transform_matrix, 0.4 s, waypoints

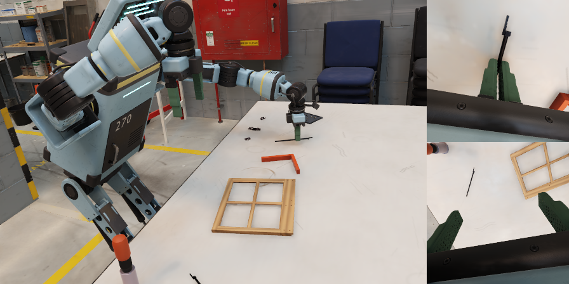R 529 -291 452, 0 0 -100, 0 100 0, 110. L 624 437 30, 0 0 -100, 38 -92 0, 5. Base. Camera 977 -1073 755, -41 81 -42, 91 40 -11
right matrix: -1.000 -0.002 0.003 0.529 -0.002 1.000 0.004 -0.291 -0.003 0.004 -1.000 0.452; gripper: 0.110
left matrix: 0.925 0.380 -0.003 0.624 0.380 -0.925 0.000 0.437 -0.003 -0.001 -1.000 0.030; gripper: 0.005
base: 0.000 0.000 0.000

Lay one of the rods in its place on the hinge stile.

left matrix: 0.925 0.380 -0.005 0.623 0.380 -0.925 -0.001 0.437 -0.005 -0.001 -1.000 0.057
